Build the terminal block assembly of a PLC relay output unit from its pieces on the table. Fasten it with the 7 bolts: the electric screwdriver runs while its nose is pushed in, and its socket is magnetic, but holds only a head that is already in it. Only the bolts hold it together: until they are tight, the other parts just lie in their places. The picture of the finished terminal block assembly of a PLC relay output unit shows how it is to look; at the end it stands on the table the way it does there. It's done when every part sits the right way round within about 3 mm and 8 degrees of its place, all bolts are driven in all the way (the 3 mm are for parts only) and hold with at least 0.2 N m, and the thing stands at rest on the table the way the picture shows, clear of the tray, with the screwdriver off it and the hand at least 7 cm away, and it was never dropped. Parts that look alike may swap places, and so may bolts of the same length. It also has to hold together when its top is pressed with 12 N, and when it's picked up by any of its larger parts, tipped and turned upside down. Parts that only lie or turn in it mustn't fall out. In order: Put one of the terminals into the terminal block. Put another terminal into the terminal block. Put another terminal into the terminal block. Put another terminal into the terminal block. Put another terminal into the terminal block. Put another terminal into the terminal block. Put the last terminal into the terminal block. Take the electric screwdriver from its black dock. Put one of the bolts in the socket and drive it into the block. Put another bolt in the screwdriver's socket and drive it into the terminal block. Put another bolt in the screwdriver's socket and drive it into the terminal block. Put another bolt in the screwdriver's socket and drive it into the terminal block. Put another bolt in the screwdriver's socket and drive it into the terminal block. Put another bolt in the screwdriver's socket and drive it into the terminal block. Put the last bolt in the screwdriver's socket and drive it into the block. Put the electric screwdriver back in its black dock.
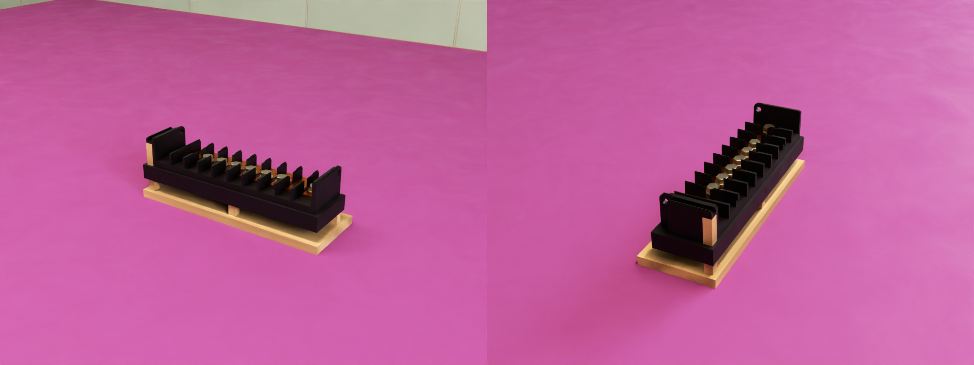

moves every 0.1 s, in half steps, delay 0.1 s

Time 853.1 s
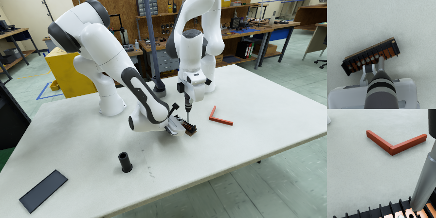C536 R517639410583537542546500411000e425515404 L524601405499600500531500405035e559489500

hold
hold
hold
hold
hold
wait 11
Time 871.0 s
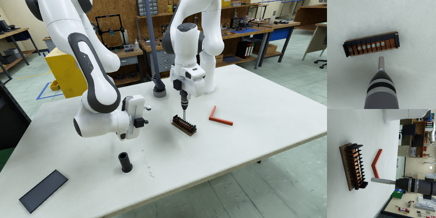C536 R476605386574532559516406531061e404496423 L519594402499600500555500417035e559489501

R498480485458474462500 L495496496498484501500
R504480488460474461500 L493498497500484500500
R508480490460474461500 L494498499500486500500
R516482492459474460500 L494498499500486500500
R525484494459476460500 L498498497500488500500
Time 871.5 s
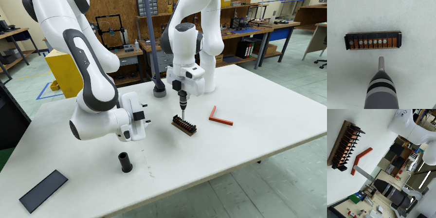C536 R478600383570530565472428563061e403497421 L517594402499600499567500426035e558489501

R533488496460476459500 L496498498500490500500
R539488499462476458500 L497498499500490500500
R549490503462476458500 L497498499500492500500e505500497
R558492507461478456500 L499498498500492500500
R567496510464478457500 L499496498500494500500
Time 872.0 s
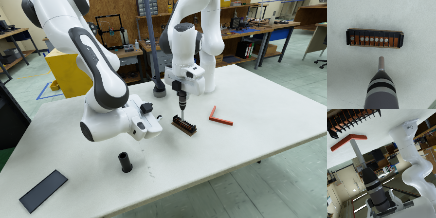C536 R491598384566527570435473571061e404500417 L517594401499600499573500431035e557489500

R568498512467480462500 L497498499500496500500
R556498510475484471500 L497498499500496500500
R536498506483490480500 L497498499500496500500
R518500503491496489500
hold
